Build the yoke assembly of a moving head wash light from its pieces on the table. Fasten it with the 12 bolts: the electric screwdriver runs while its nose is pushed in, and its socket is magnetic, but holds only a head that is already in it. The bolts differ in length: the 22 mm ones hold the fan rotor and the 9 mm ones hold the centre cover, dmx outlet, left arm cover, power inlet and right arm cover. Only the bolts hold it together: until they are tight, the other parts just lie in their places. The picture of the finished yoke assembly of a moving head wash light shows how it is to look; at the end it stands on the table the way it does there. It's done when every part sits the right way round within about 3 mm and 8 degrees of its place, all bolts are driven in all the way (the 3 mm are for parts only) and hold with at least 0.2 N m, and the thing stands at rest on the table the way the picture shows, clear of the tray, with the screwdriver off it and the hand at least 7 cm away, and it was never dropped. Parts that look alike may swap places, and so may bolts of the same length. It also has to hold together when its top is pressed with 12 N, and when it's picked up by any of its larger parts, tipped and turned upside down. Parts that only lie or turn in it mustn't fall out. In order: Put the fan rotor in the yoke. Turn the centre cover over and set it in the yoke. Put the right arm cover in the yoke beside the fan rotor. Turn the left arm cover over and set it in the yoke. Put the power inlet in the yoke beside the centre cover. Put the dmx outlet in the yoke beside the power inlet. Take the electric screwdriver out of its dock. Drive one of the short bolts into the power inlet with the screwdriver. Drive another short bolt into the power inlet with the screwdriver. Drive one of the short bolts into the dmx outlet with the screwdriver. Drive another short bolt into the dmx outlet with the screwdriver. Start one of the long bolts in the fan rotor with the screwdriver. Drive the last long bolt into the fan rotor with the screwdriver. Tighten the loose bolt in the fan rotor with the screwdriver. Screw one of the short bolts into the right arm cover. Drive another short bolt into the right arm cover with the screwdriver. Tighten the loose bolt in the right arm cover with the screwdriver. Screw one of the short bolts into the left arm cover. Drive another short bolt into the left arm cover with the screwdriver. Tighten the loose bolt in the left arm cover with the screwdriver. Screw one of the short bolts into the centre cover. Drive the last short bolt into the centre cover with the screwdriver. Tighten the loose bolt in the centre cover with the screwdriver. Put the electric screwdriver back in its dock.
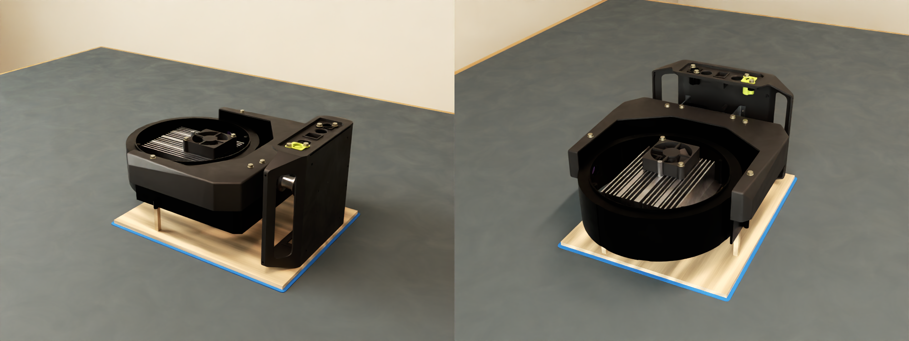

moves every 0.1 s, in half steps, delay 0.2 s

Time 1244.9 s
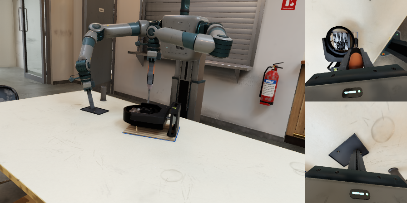C515 R417617619522597506473501596001e406501685 L503562578499600501507499600035e583506551

R501474503 L503486503e499482497
R500466504 L503478503e499466493
R500464504 L504464502
R502470505 L510448498
R501478503 L520438489
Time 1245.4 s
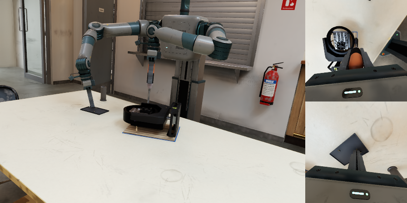C515 R416613619522597506473501596001e405498686 L503561578499600501507499600035e583505551

R504488502 L538444480e535456492
L557458467e560446488
L575474455
L586488447
L589494439e597488498
